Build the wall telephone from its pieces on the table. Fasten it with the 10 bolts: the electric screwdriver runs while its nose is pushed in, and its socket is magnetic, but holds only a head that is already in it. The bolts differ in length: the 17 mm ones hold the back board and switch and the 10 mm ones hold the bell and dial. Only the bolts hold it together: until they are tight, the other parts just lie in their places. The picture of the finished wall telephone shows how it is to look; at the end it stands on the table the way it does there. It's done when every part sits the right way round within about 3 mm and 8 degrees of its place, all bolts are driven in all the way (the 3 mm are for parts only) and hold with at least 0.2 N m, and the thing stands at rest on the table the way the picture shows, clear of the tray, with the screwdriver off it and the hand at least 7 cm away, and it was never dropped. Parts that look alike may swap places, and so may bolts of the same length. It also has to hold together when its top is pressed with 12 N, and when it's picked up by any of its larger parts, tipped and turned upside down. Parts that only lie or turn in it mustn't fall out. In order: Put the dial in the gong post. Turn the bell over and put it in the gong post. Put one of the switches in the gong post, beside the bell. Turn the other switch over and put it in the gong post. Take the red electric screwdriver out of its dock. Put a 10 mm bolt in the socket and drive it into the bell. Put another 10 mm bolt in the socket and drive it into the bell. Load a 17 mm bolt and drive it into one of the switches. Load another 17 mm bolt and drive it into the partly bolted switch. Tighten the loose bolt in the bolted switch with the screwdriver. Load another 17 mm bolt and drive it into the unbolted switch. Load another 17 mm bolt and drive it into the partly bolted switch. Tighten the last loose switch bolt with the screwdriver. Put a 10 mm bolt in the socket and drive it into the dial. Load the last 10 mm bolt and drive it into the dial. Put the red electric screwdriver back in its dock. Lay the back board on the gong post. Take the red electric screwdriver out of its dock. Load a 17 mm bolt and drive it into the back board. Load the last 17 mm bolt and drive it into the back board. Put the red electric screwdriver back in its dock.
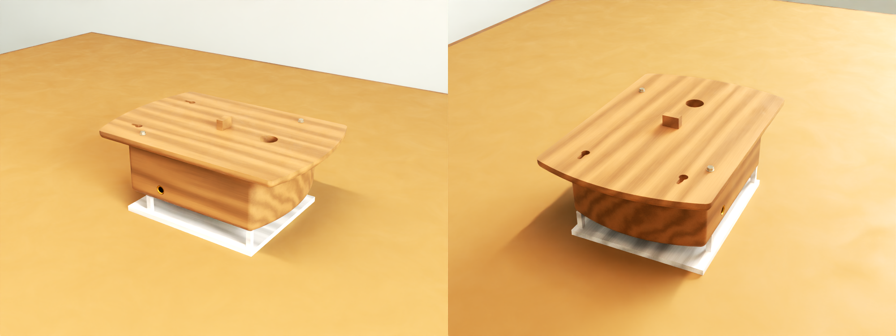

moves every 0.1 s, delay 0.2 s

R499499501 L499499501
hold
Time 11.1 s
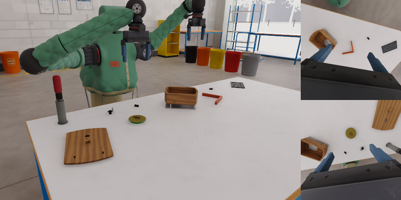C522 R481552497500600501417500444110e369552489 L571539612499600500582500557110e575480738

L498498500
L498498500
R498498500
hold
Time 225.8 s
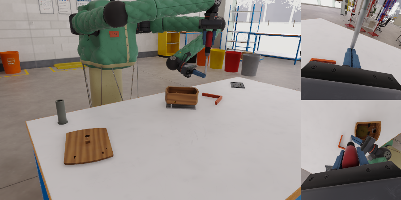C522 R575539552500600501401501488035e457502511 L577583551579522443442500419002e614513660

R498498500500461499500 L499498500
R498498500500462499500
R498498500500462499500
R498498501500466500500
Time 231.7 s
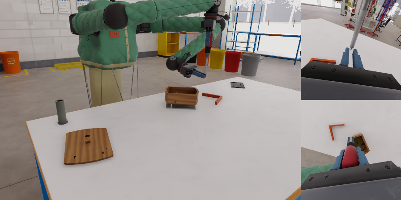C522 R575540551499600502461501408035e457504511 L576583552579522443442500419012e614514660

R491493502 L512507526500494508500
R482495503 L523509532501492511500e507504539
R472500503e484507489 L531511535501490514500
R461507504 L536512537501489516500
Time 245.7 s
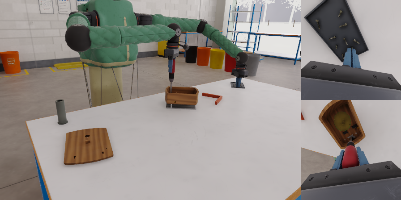C522 R528577555499600501461501408035e419527493 L666627649502600501553500415002e605519747

R499501501 L494480497499503499500
R498503501 L489476493497506498500
L479477486495511495500
R499502500 L470480479493517492500
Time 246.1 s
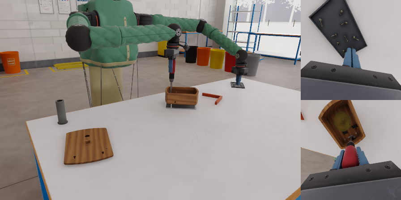C522 R528578556499600501461500408035e419527494 L665622648503600500550498413002e604518749

R499502500 L463485474491521490500
L457489470489524489500
L456490470489525489500
L456491470489525489500
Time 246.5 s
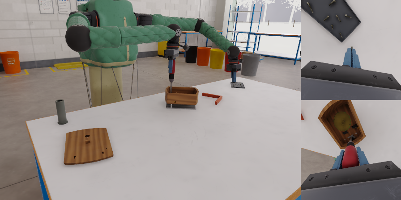C522 R528578555499600501461501408035e419527494 L651615637514598486524483404002e601517756

R499502500 L455491470489525489500
L453491469489525489500
L454490469489525489500
L452489469489525489500
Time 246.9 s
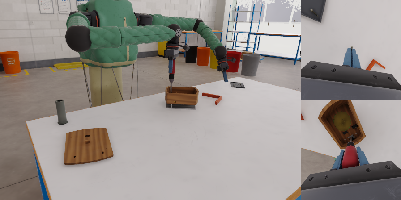C522 R528578555499600501461501408035e419527494 L632611623522591464483468407002e599517760

L452489470489525489500
R499502501 L452490470488525489500
L452490470488525489500
L452490471489525489500e509503482
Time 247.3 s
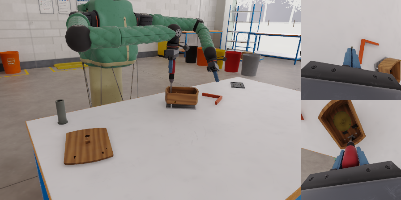C522 R528578555499600501461501408035e419527494 L612607609519580443444461427002e599517759

L450491470489526489500
L452491470489525489500
L451491470489525489500e513507472
R499502501 L451490472489524489500
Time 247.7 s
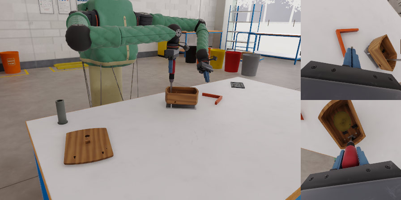C522 R528578556499600501461500408035e419526494 L591603595506567426415464461002e602518753

L451489473489525488500
L450490474489525489500
L451490474490524489500e515499458
L452492475490524489500
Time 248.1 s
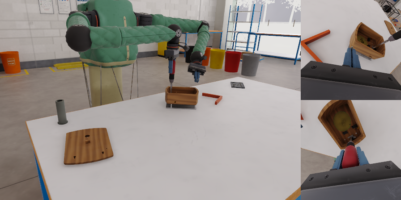C522 R528578556499600501461500408035e419527494 L569599583486554417402478502002e607521742

L456496477491522490500
L466502483493516493500
L477508489495511495500
L487512495498506497500
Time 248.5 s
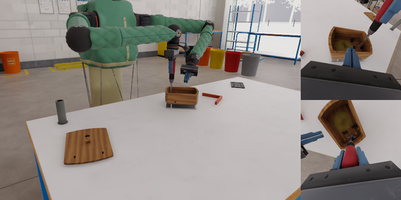C522 R528578555499600501461500408035e419527494 L550597572467547418407495535002e613521725

L495510498499502499500
R499502501 L498508500
L499504500
hold
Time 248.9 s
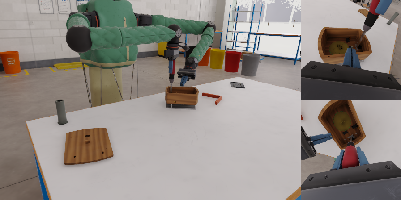C522 R528579556499600501461500408035e420527494 L546602570462545419410500543002e615523718

L498500500
hold
hold
R499502501
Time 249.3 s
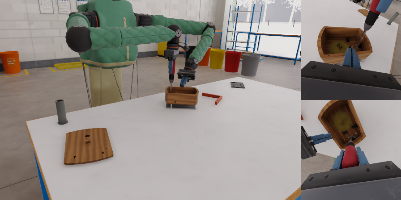C522 R528579556499600501461500408035e419527494 L546603570462545419410500543002e615525718

hold
hold
hold
R499502500
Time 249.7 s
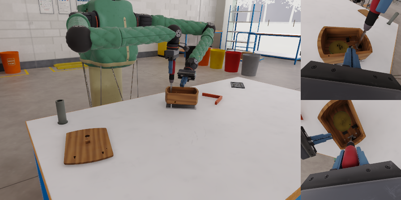C522 R528579556499600501461500408035e420528494 L546603570462545419410500543002e615525718

hold
hold
hold
hold
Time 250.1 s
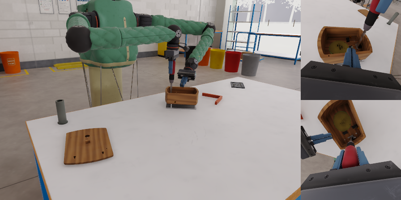C522 R528579556499600501462500407035e419528494 L546603570462545419410500543002e615525718

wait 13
R499501501
R499497501
R499490501
R499481501
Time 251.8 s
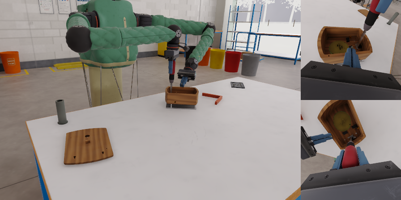C522 R528579556499600501461500408035e419528494 L546603570462545419410500543002e615525718

R499469501
R499461501
R499456501
R499456500 L499497501
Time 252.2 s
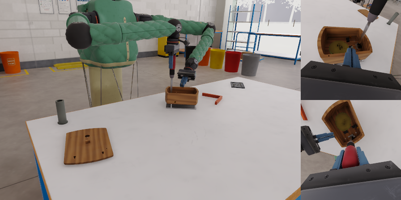C522 R528570556499600501461501408035e420524493 L546603570462545419410500543002e614525718

R498456500 L499492502500500502500
R498455501 L500486505500499506500
R500456503 L501483509499499511500
R505462507 L503481514498498517500
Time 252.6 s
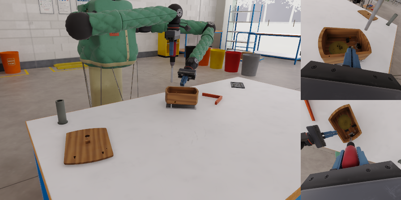C522 R528551556499600501461501408035e421514493 L546601570461544419410498543002e615523719

R510471513 L504481517498497522500
R518481522e529489510 L506481517498497524500e497490514
R525489528 L506482516498497523500
R529496532500499500500 L504484513498498517500e496502513
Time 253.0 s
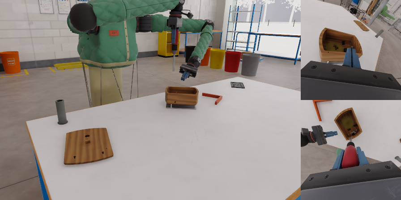C522 R532537560499600501461501408035e425505495 L548593577454530417412474540002e613519727

R530499535 L501487510499499512500
R526500532 L500488505499500506500
R520503526 L498491501500500502500
R512506516
